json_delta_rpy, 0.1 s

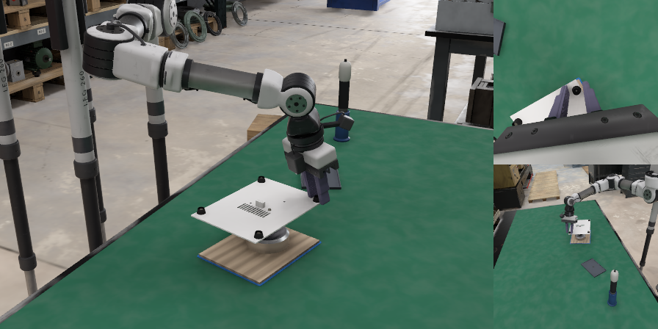R 751 -181 112, 13 22 -97, 87 -50 0, 27. Base. Camera 1153 -1236 670, -43 81 -40, 88 47 -1

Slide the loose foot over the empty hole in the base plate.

{"arm": {"position": {"x": -0.2, "y": 0.2, "z": 2.0}}}
